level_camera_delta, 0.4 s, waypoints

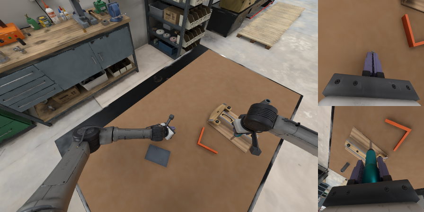R 392 499 152, 28 96 2, -96 28 0, 34. L 89 707 225, 58 73 35, 63 -13 -77, 2. Base. Head 0 60. Camera 764, 0 87 50, 100 0 0

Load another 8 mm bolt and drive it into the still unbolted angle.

R408486505500500509466 L491473505525518458499 B500500500
